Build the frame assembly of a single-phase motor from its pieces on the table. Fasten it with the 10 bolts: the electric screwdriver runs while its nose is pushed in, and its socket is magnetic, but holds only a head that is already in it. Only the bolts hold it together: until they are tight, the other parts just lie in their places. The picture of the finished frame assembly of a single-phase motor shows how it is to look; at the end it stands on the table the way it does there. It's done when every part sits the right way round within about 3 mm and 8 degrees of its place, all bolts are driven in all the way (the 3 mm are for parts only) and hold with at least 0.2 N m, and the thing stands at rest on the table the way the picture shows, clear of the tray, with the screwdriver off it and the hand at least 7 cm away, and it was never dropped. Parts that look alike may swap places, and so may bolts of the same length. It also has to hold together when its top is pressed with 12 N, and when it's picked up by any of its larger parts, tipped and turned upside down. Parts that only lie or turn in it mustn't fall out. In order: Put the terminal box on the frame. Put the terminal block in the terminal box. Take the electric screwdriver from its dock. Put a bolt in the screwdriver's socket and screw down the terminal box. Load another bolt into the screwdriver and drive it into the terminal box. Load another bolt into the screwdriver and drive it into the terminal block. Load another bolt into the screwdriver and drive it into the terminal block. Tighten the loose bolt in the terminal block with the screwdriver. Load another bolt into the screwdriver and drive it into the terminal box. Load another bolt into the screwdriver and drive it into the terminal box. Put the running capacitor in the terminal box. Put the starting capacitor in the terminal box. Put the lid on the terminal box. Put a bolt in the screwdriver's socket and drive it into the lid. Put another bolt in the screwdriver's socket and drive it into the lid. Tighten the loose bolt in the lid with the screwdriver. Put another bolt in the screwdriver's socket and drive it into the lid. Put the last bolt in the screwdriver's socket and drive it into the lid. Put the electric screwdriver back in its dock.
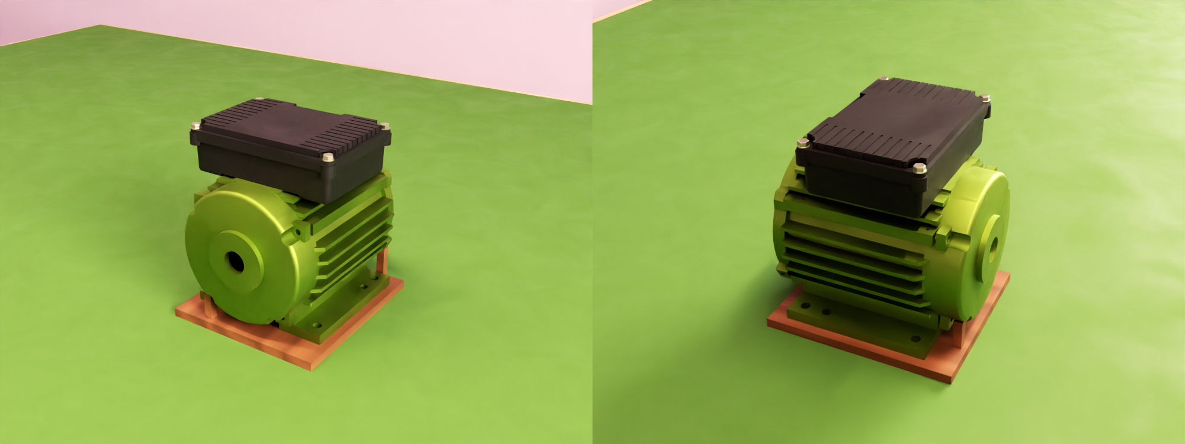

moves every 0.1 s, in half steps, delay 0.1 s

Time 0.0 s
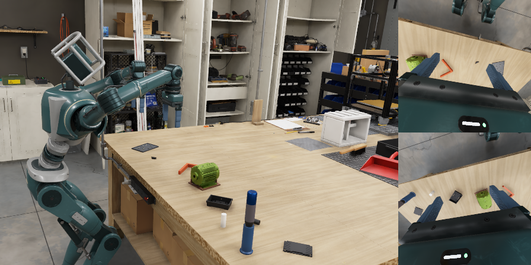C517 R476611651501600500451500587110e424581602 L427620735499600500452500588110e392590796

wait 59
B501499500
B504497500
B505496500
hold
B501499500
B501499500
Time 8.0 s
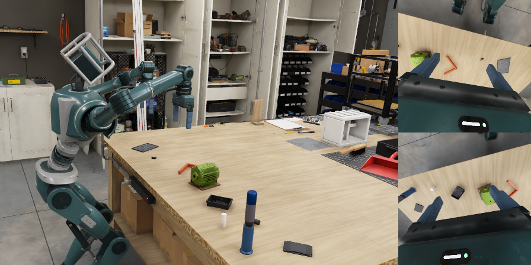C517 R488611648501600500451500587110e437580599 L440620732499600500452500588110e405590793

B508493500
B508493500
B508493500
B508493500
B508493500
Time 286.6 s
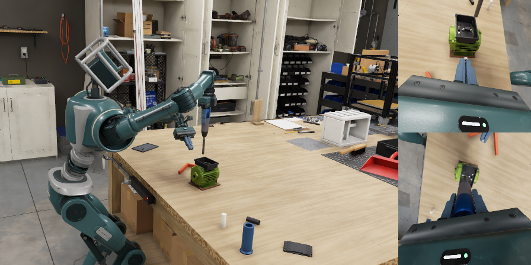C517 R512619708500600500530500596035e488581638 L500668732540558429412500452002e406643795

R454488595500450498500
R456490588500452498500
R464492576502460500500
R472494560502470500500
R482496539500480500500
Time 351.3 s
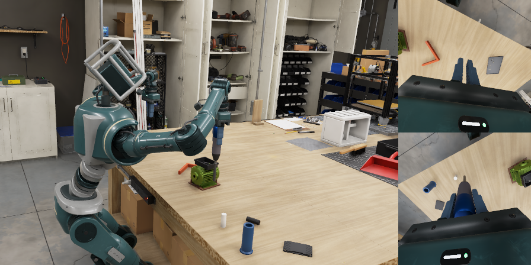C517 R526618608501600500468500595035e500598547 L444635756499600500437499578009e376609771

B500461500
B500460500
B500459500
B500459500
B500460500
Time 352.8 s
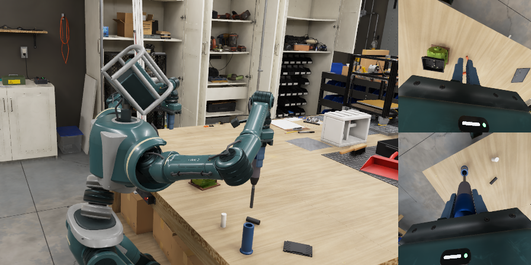C517 R556618556501600500468500595035e531598493 L473635703499600500438499578009e406609717

B500471500
B500473500
B500475500
L500500500 B500477500
B500479500
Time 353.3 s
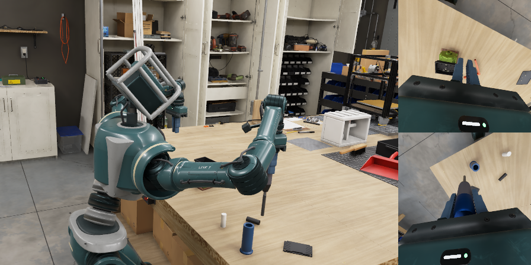C517 R563618543501600500468500595035e538598481 L480635691499600500437499578009e413609704

B500481500
B500483500
B500486500
B500489500
B500491500
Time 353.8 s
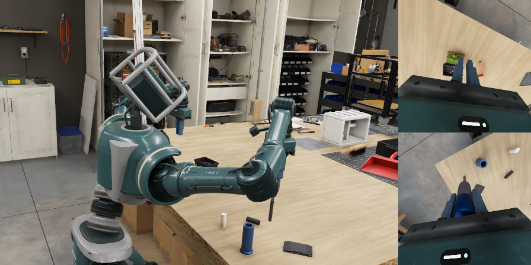C517 R567618536501600500468500595035e542598473 L484635683499600500437499578009e417609697

B500494500
B500497500
hold
hold
hold
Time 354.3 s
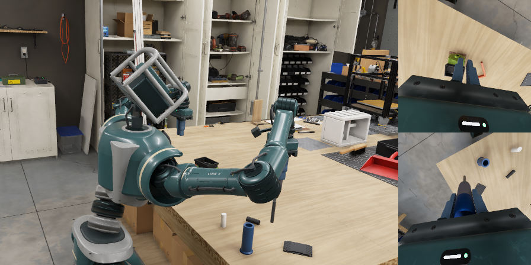C517 R568618535501600500468500595035e543598472 L485635682499600500437499578009e418609695

hold
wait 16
L499508488497496503500
L502518471492488508504
L505532448487480515500
L506546429480472521503
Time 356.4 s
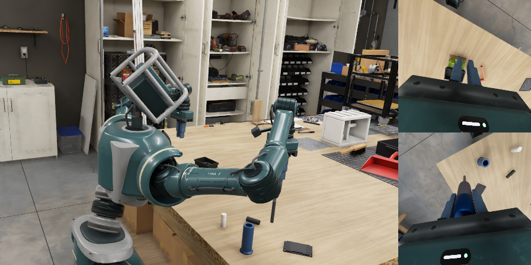C517 R568618535501600500468500595035e543598472 L486640674491599492429499571016e421610696

L507554414474466522500
L507558406470462523504
L513558403468462522500
L519560403465462518503e525518503
Re500500500 L526558408465462516500
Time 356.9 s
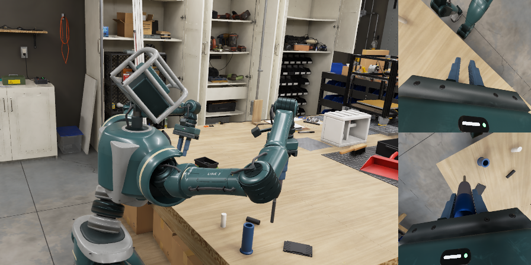C517 R568618535501600500468500595035e543597471 L489655648481590460410499543023e430614697

L532558415464462514504e520530499
Re500506502 L544560422463462510500
L556554430462460506503
L565556434460460505500
L573556442462462503503
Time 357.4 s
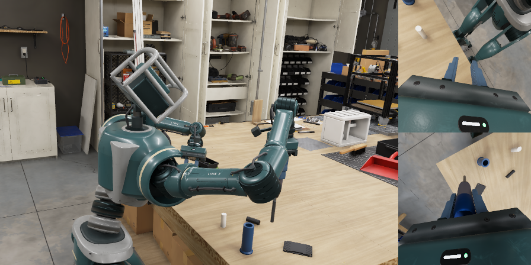C517 R568618534501600500468500595035e543598472 L501669630491571430401499513030e437623696

L582554447463462498500
L585554450462460496504
L586556454462460494500
L586556456463462490500
L572554455473468490500
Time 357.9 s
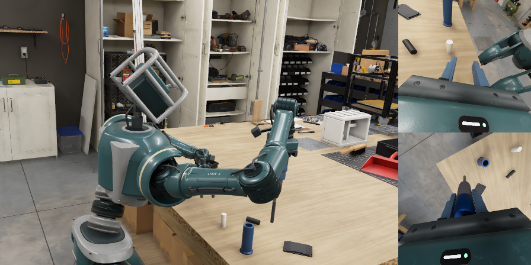C517 R568618535501600500468500595035e543598472 L526684614522540411403499476037e445641692

L557554452482476492500
L538544459490488494500
L521532467497496497504
L510518479
L504512489
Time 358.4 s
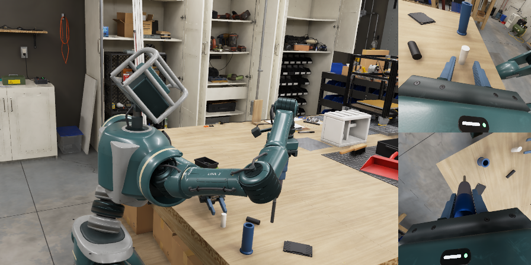C517 R568618535501600500468500595035e543598472 L533693605530533411405500468041e451652686

L503506495500498500497
hold
hold
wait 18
L500500498
L504504491
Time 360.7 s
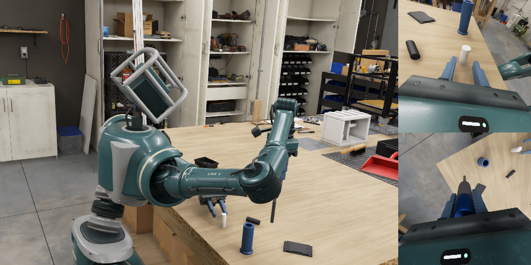C517 R568618535501600500468500595035e543598472 L533694605531533411405500468038e451653686

L510506479500500500494
L513508477
L510506479502500498492
L507506484
L504504489500500500500
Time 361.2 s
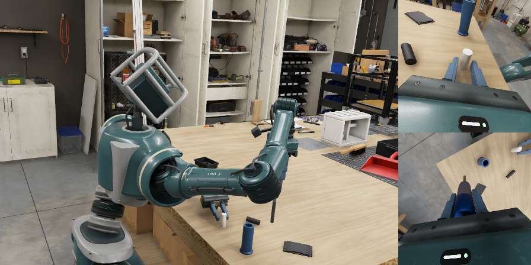C517 R568618535501600500468500595035e543598472 L535695600531534411405501468030e455654683

hold
hold
L500500500500500500497
hold
L500500500500500500488
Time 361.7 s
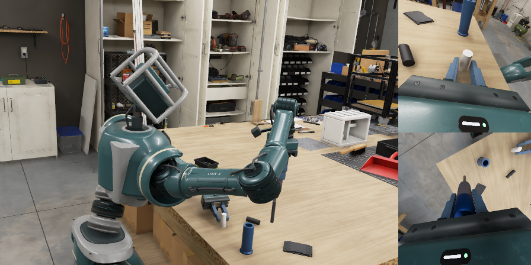C517 R568618535501600500468500595035e543598472 L536696599531534411405500468027e455655683

hold
hold
hold
L500500500500500500493
L500500500500500500504
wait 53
L500492500
L500476502
L501454504502502502500e505464515
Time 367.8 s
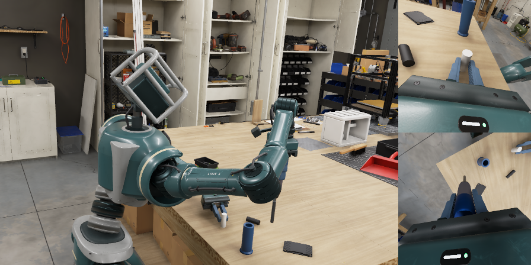C517 R568618535501600500468500595035e543598472 L536693599531534411405500468019e455653684

L498432511505504503500
L492424528510512508500
L482434555520524516500
L474446576530532522500
L471452591536538523500e526414508
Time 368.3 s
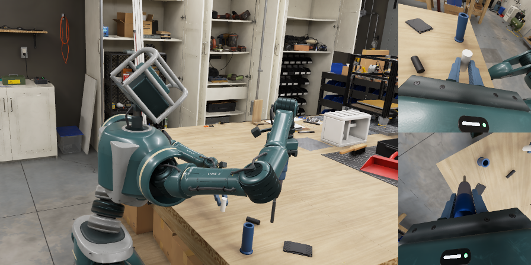C517 R568618535501600500468500595035e543598472 L532677610513549414402494482019e458635689

L470452595537542520500
L472452601539544520500
L472456605543544517500
L473456607544546513500e535434482
L473458607543548511500
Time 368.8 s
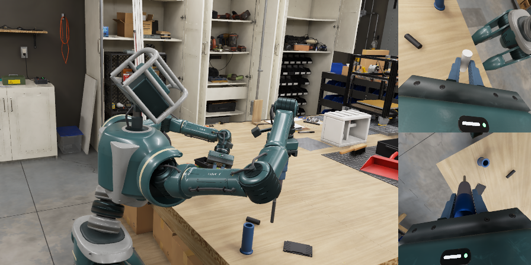C517 R568618535501600500468500595035e543598472 L524665637474576440403479515019e466617687

L474462611545550508500
L476470612544550506500e518444481
L477478614544552502500e508432482
L477486618543554500500
L480494619542554497500e484462500
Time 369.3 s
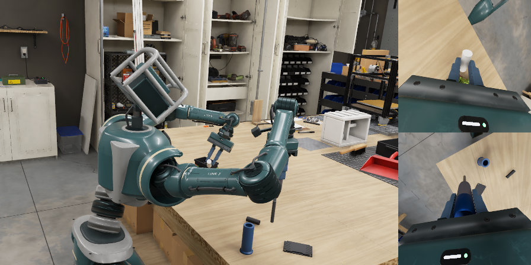C517 R568618534501600500468500595035e543598472 L517658668455589492419463545019e469602683

L482498621542554495500
L485498622541556491500
L487500622539558489500
L487502616536558488500
L489514597532550489500
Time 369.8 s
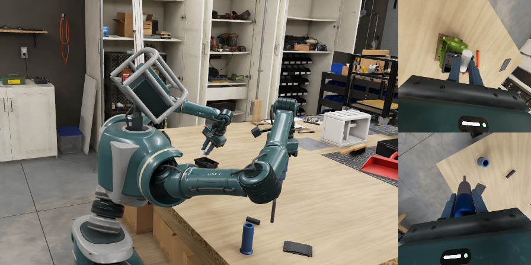C517 R568618535501600500468500595035e543598472 L514657697468587539440450563019e456597688

L492538563521534491500e457510518
L497554531511520495500
L501550512
L498538502
L500524500
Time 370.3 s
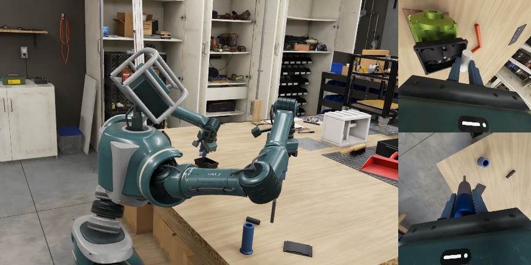C517 R568618535501600500468500595035e543598472 L512668710484581556452444568019e451601691

L500512500
L500504500
hold
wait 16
L500502500
L500506502
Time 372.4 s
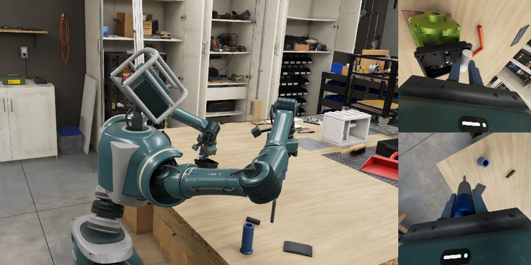C517 R568618535501600500468500595035e543598472 L512670710484581556452444568019e451602691

L501508504
L501510504
L500508502
L500508500
L500506500
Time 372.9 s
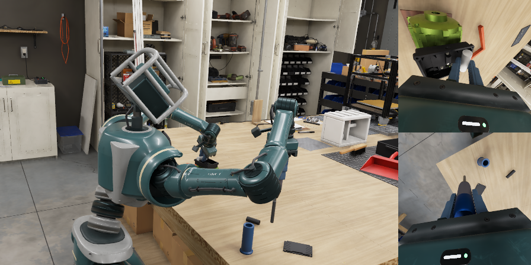C517 R568618535501600500468500595035e543598472 L513672710484581556452444568019e452603691

L500506502
hold
L503500503
hold
L500500500
